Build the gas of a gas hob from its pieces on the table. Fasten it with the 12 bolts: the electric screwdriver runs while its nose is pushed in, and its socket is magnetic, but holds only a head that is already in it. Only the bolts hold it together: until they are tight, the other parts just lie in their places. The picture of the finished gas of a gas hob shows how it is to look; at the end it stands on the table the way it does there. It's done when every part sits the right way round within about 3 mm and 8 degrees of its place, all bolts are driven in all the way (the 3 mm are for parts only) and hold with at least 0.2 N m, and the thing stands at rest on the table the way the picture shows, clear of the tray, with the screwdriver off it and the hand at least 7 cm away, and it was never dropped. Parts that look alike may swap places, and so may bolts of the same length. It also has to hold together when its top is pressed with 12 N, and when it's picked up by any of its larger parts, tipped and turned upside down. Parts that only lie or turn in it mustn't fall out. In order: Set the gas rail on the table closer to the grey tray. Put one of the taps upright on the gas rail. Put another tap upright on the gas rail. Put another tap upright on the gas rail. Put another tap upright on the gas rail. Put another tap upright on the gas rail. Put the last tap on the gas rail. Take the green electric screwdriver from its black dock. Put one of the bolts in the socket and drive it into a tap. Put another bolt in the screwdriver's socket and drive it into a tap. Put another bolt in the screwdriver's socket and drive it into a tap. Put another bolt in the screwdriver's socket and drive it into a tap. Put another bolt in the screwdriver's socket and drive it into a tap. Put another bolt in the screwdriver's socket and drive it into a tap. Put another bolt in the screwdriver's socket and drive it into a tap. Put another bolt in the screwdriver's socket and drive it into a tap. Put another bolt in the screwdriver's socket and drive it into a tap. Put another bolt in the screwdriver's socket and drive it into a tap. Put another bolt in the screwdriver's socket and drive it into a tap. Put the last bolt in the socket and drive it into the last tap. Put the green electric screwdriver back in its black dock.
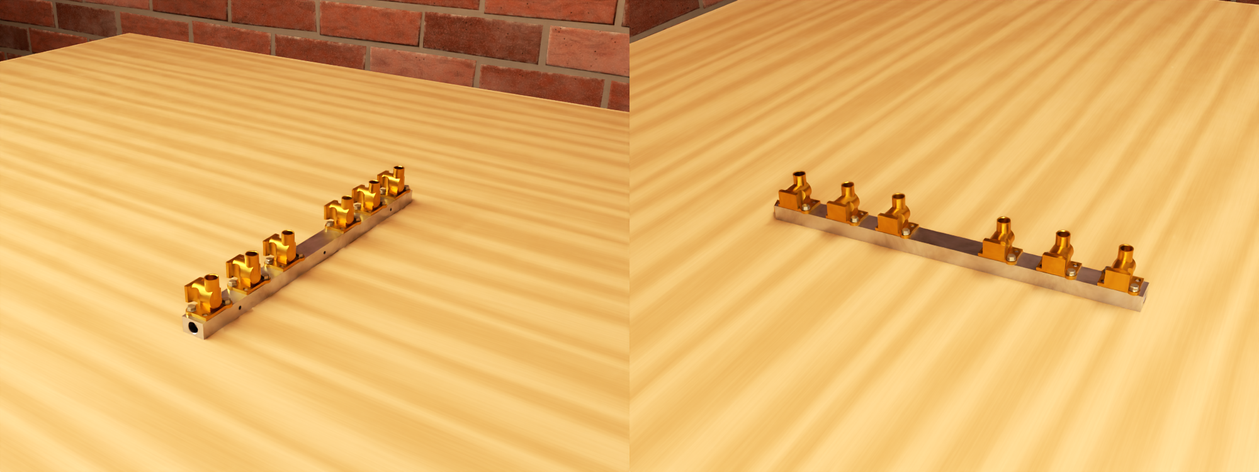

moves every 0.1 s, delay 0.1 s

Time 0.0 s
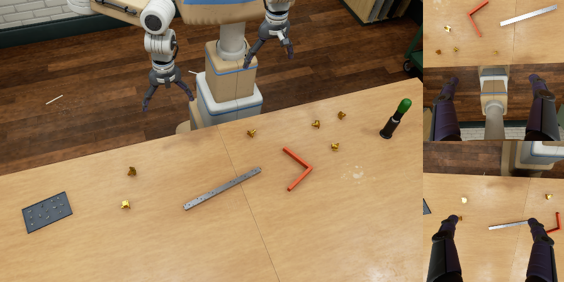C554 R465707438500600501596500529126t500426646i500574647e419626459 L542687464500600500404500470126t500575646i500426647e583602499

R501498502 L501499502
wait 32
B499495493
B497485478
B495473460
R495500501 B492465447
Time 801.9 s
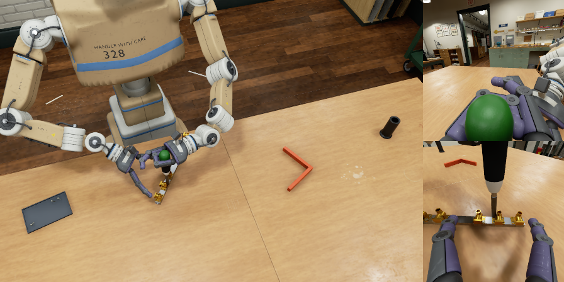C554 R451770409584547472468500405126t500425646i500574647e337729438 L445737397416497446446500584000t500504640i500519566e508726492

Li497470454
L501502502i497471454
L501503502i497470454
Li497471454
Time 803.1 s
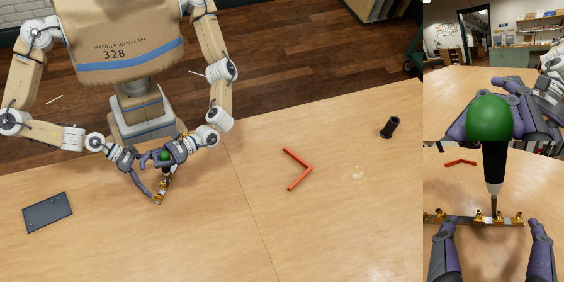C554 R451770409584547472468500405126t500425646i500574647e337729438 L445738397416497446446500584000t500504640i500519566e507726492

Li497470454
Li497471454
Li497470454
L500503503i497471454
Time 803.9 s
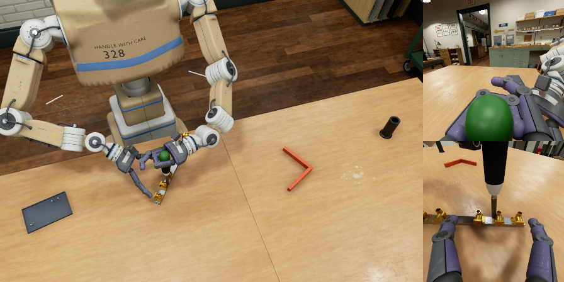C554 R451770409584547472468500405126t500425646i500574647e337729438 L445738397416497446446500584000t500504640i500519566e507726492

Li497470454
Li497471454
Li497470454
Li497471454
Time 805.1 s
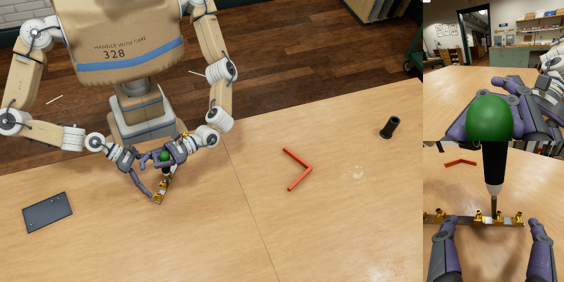C554 R451770409584547472468500405126t500425646i500574647e337729438 L445738397416497446446500584000t500504640i500519566e507726492

Li497470454
R498496502 L501502502500499501500i497471454
R496493502 L501502501500497501500i497470454
R494490503 L501482501500496501500i497471454
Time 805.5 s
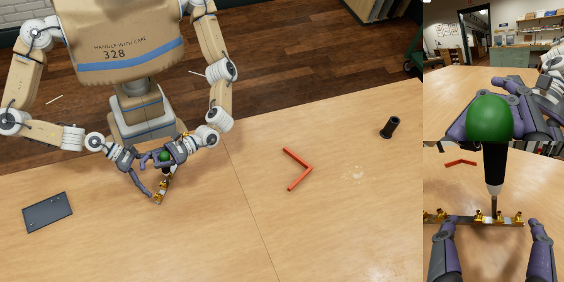C554 R450769410584547472468500405126t500425646i500574647e336729438 L445738397417497445445500584000t500504640i500519566e507726492

R493489503 L501452502i497470455
R495491503 L501446503i497471454
L500469504499500501500i497470455
L501490503i497471454
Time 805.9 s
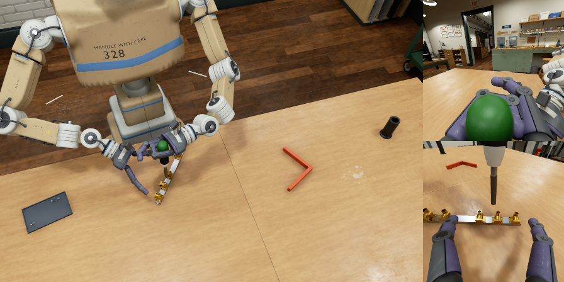C554 R448766410584547472468500405126t500425646i500574647e333727438 L445724397418497443443500582000t500504640i500519566e510727494

R500499501 Li497470455
Li497471454
Li497470455
Li497471454
Li497470455
Li497471454
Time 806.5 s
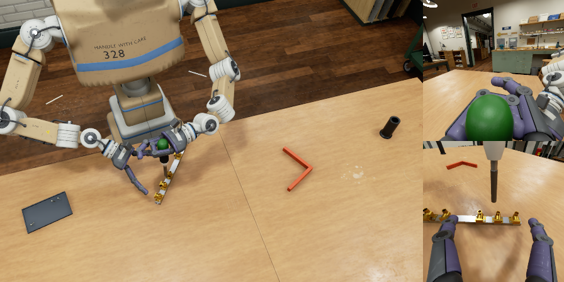C554 R448766410584547472468500405126t500425646i500574647e333727438 L446723397418495443443500582000t500504640i500519566e510727494

Li497470455
Li497471454
Li497470455
Li497471454
Li497470455
L500498502500500499500i497471454
Li497470455
Li497471454
Li497470455
Li497471454
Li497470455
Li497471454
Li497470455
Li497471454
Li497470455
Li497471454
Li497470455
Li497471454
Li497470455
Li497471454
Li497470455
Li497471454
Li497470455
Li497471454
Li497470455
Li497471454
Li497470455
Li497471454
Li497470455
Li497471454
Li497470455
Li497471454
Li497470455
Li497471454
Li497470455
Li497471454
R499498501498499501500 Li497470455
R495497500494496504500 Li497471454
R490495498488491508500 L499498502500500499500i497470455e502496499
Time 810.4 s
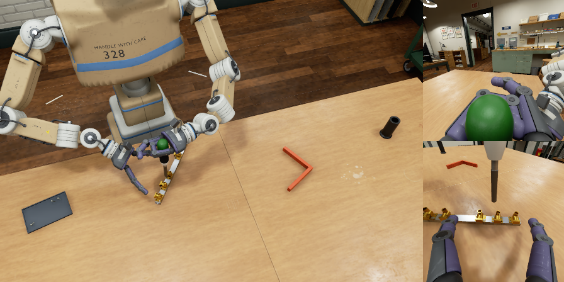C554 R447766410584547472469498405126t500425646i500574647e333727438 L445723397418496443443500582000t500504640i500519566e510727494

R482493496479485513500 L494496505498501497500i497471454
R476491495473480518500 L488495511496502494500i497470455
R471491495469476521500 L478494519492503490500i497471454
R471491495469473522500t500508500i500491500 L470495526489504486500i497470455
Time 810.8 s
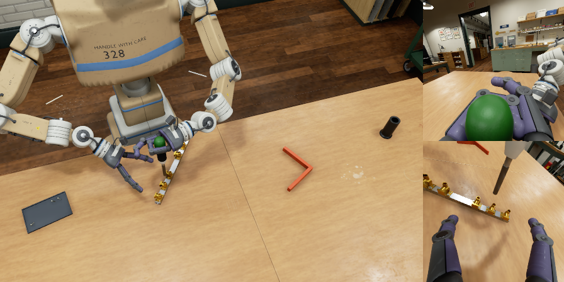C554 R439764408579556475495465407126t500425646i500574647e329720435 L442722399417498444444507583000t500504640i500519566e511727494

R471493494469471522500t500512500i500488500e492469492 L465496531486506484500i497471454
R471494493470470521500t500511500i500489500 L465499533485507483500i497470455
R471494494472469521500t500509499i500490499 L465502535485508482500i497471454
R471494495473468521500t500506500i500490500 L466506536484508482500i497470455e502498500
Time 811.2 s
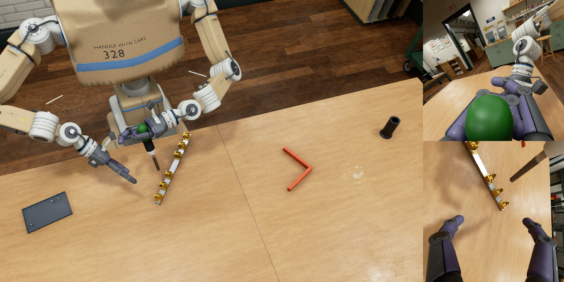C554 R427762406570568478544435438109t500437646i500562647e324708433 L428722412413506451455535582000t500504640i500519566e511730496

R471495495474466521500t500505500i500489500 L469510537483509483500i497471454
R471497495475464520500t500506500i500489500 L471513537483510483500i497470455
R471498494476464519500t500507500i500489499 L474517537483511483500i497471454
R471498493477463519500t500507500i500489495 L476521537482512483500i497470455
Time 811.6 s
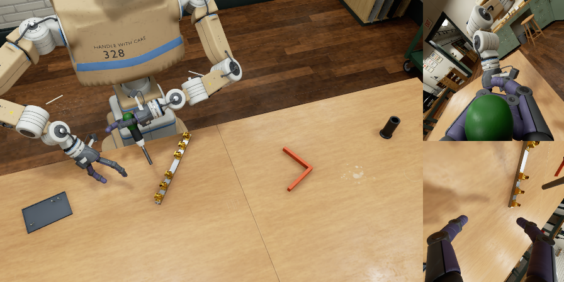C554 R414761404558579482580440494088t500445646i500550647e322699432 L415727427410516459477563575000t500504640i500519566e512731497

R471500493479461519500t500507500i500488490 L480525538481513483500i497471454
R470502493480460519500t500508499i500487485e503484497 L484529538481513484500i497470455
R471503494482459518500t500508496i500489488 L488532535481514485500i497471454
R470504494483458517500t500508493i500490493 L491535534481515485500i497470455e504500502
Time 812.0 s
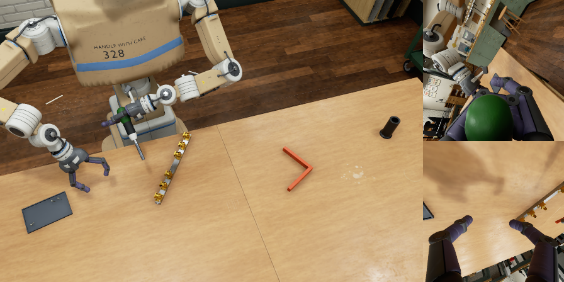C554 R401762401545588486578469554063t500454646i500534635e321693432 L407739442409526469505583556000t500504640i500519566e512732498

R471505495485458516500t500508490i500490497 L495536531481515486500i497471454
R472507495487458516500t500512487i500487499 L498537528481516486500i497470455
R472508495488456516500t500511491i500488500 L501538526481516487500i497471454
R472509494489455515500t500508494i500489500 L503534522482515488500i497470455
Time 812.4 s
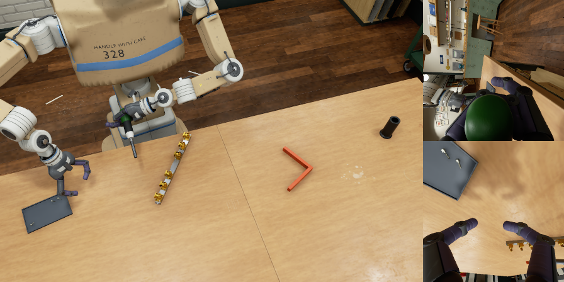C554 R388765398531595491536497593038t500467633i500521631e321689431 L405755454409536481531591527000t500504640i500519566e514733500

R472510494491456514500t500505498i500495500 L503526516487512491500i497471454
R472511495493456514500t500505500i500495500 L503516510491508494500i497470455
R471512495495454513500t500505500e512493495 L502507505i497471454
R472511495496455512500t500513500i500498500 Li497470455
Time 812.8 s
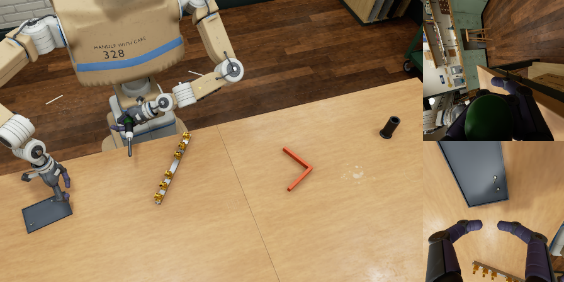C554 R376771395517598495473509596023t500474630i500513631e324687430 L406765460410542487542591506000t500504640i500519566e514734501

R472511494498456512500t500504499i500497498 Li497471454
R475511496499460511500t500506497i500491495 Li497470455
R482507497499470508500t500507495i500485491 Li497471454
R488504499499481505500t500510495i500485491 L501498501499500499500i497470455
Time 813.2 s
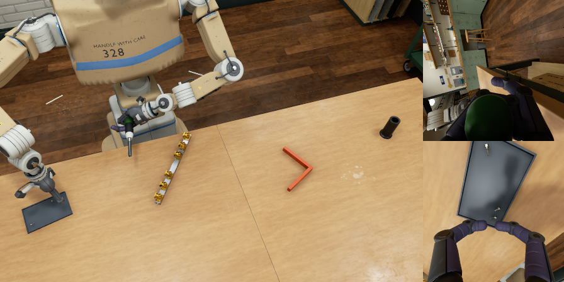C554 R365776393503600500423503564009t500482628i500508628e328685428 L406765460410543487542590506000t500504640i500519566e514733501

R494501500500491502500t500508497i500492495 Li497471454
R499499501500497501500t500500504i500511507 Li497470455
Rt500500503i500511506 Li497471454
Rt500499503 Li497470455
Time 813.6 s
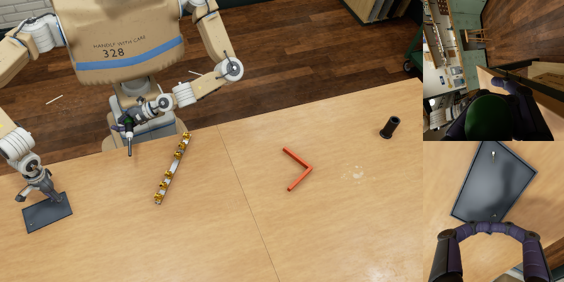C554 R363777392500600500416500554000t500488628i500504627e329685428 L406765460411543487542590506000t500504640i500519566e514733501

Li497471454
Li497470455
Li497471454
Li497470455
Li497471454
Li497470455
Li497471454
Li497470455
Li497471454
Li497470455
Li497471454
Li497470455
Li497471454
Li497470455
Li497471454
Li497470455
Li497471454
Li497470455
Li497471454
Li497470455
Li497471454
Li497470455
Li497471454
Li497470455
Li497471454
Li497470455
Li497471454
Li497470455
Li497471454
Li497470455
Li497471454
Li497470455
Li497471454
Li497470455
R499500502500498500500t500506500i500496500 Li497471454
R498503502500493500500 Li497470455
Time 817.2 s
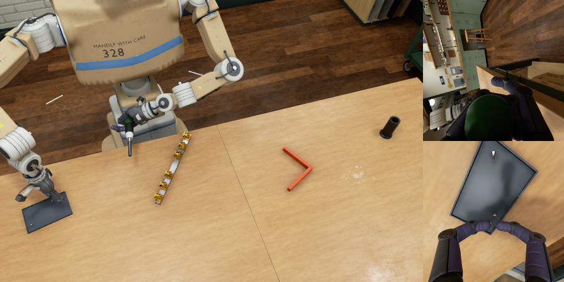C554 R363777392500600500416500554008t500487630i500512630e329685428 L406765460411543487542590506000t500504640i500519566e514733501

R498506503500489500500i500495500 Li497471454
R498507503499489500500t500504500i500495500 Li497470455
R499507503499492500500t500499500i500499500 Li497471454
R500505502t500502499i500496498 Li497470455
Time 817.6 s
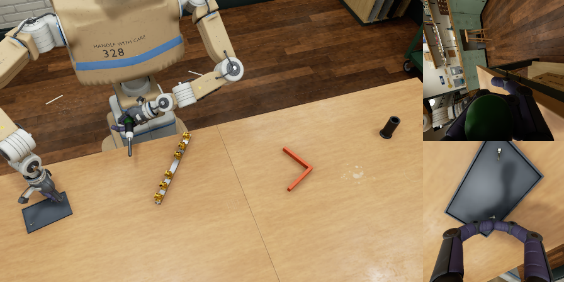C554 R362780393500600499410500543000t500493630i500507631e329686428 L406765460411543487542590506000t500504640i500519566e514733501

R500503500500499500500t500504497i500493496 Li497471454
R500501497t500506496i500492495 Li497470455
R501499495t500505497 Li497471454
R503498492 Li497470455
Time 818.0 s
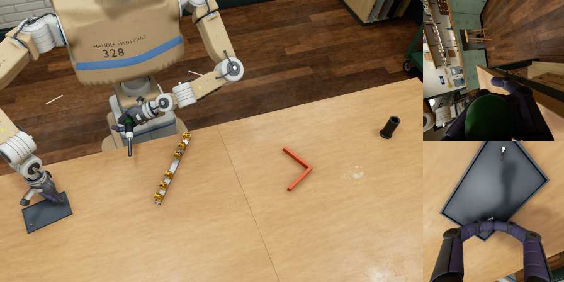C554 R361782392500600499408500540000t500494629i500506630e329687428 L406765460411543487542590506000t500504640i500519566e514733501

R504497491 Li497471454
R505497492 Li497470455
R504495495t500504498 Li497471454
R503492498t500501499i500497498 Li497470455
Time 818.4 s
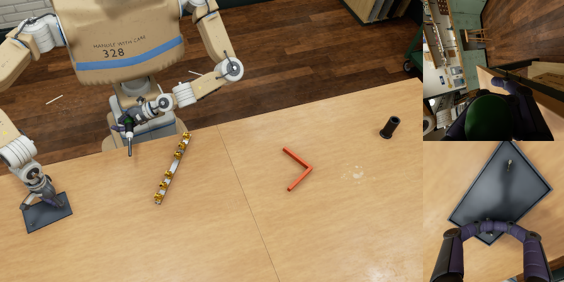C554 R363781388500600500408500540000t500494629i500506630e333687427 L406765460411543487542590506000t500504640i500519566e514733501

R501488500t500496500i500503500 L500498502i497471454
R501487502t500494501i500506501 Li497470455
R500489503 Li497471454
Li497470455
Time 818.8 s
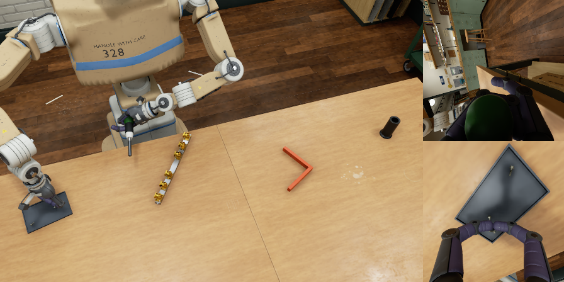C554 R363778388500600499408501540001t500491629i500508630e333686427 L406765460411543487542590506000t500504640i500519566e514733501

Li497471454
Li497470455
Li497471454
Li497470455
Li497471454
Li497470455
Li497471454
Li497470455
Li497471454
Li497470455
Li497471454
Li497470455
Li497471454
Li497470455
Li497471454
Li497470455
Li497471454
Li497470455
Li497471454
Li497470455
Li497471454
Li497470455
Li497471454
Li497470455
Li497471454
Li497470455
Li497471454
Li497470455
Li497471454
Li497470455
Li497471454
Li497470455
Li497471454
Li497470455
Li497471454
Li497470455
Li497471454
Li497470455
R502501501 Li497471454
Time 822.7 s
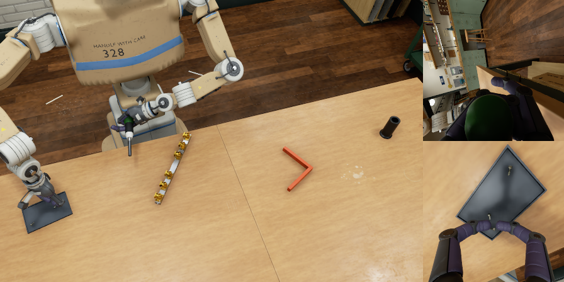C554 R363777388500600499408500540007t500488630i500512631e333685427 L406765460411543487542590506000t500504640i500519566e514733501

R503504500500499500500 Li497470455
R504507499 Li497471454
R504507499500498500500 Li497470455
R502507500 Li497471454
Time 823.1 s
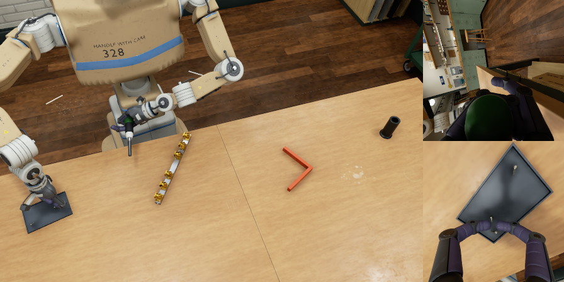C554 R364779387500600500408500539007t500488630i500512631e334686426 L406765460411543487542590506000t500504640i500519566e514733501

R501506500 Li497470455
R501504500 Li497471454
R501502501 Li497470455
R500500502t500499500 Li497471454
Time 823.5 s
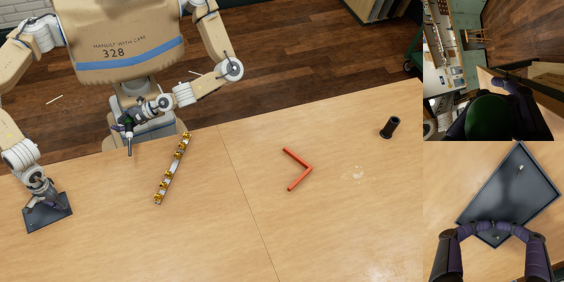C554 R365782386500600500408500538007t500488630i500512630e336688426 L406765460411543487542590506000t500504640i500519566e514733501

Li497470455
Li497471454
Ri500501501 Li497470455
Rt500499501 Li497471454
Li497470455
Li497471454
R500500502t500500501i500499500 Li497470455
Rt500502499i500496498 Li497471454
Rt500504498i500493497 Li497470455
R500500502t500505498i500493497 Li497471454
Li497470455
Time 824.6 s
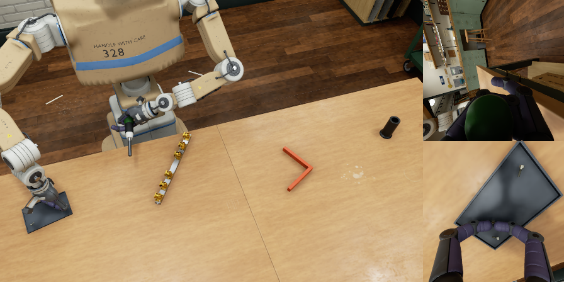C554 R365783386500600500408500538000t500490628i500507628e336688426 L406765460411543487542590506000t500504640i500519566e514733501

R500499502t500498503i500504503 Li497471454
R500500502t500498502i500501502 Li497470455
Rt500500501i500498500 Li497471454
Rt500501500i500496499 Li497470455
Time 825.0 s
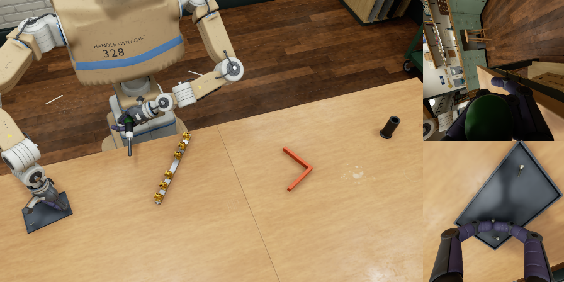C554 R365783386500600499408501538000t500491628i500507629e336688426 L406765460411543487542590506000t500504640i500519566e514733501

Rt500502500 Li497471454
Li497470455
Ri500496499 Li497471454
Rt500502499i500495498 Li497470455
Rt500503499i500494498 Li497471454
Ri500494497 Li497470455
Li497471454
Li497470455
Re501510500 Li497471454
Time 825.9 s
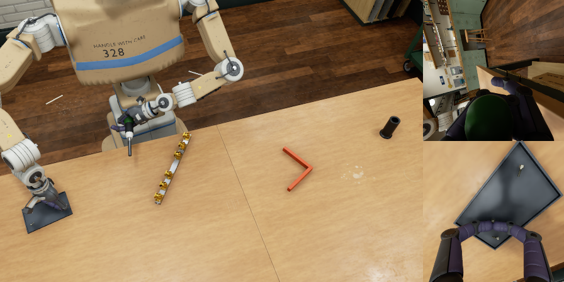C554 R365783386500600499408501538000t500491628i500506629e336688426 L406765460411543487542590506000t500504640i500519566e514733501

Li497470455
R500499502t500505498i500492496 Li497471454
R500496502t500507497i500489494 Li497470455
R500492502t500507496 Li497471454
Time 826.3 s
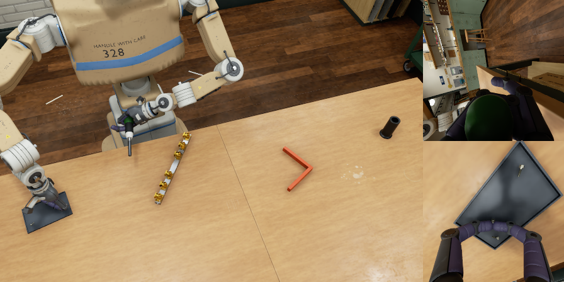C554 R365782386500600500408500538000t500492629i500506629e335690426 L406765460411543487542590506000t500504640i500519566e514733501

R501489501500501500500t500508496i500488493 Li497470455
R503488502500504500500 Li497471454
R510486504500511500500e507491498 Li497470455
R518484507500519500500t500507495e512486497 Li497471454
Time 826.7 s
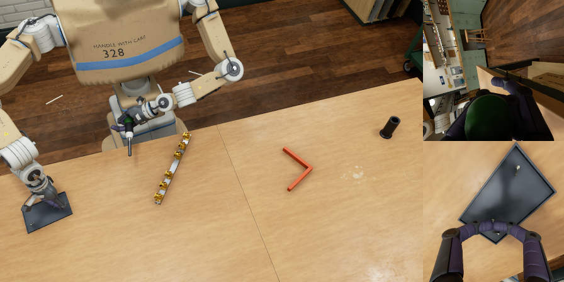C554 R365779387500600500409501542000t500492629i500506630e335689426 L406765460411543487542590506000t500504640i500519566e514733501

R528484510500530500500 Li497470455
R536485512500539500500e523489496 Li497471454
R538488514500544501500e528489496 Li497470455
R539487514500546501500i500487491e530489496 Li497471454e499499499
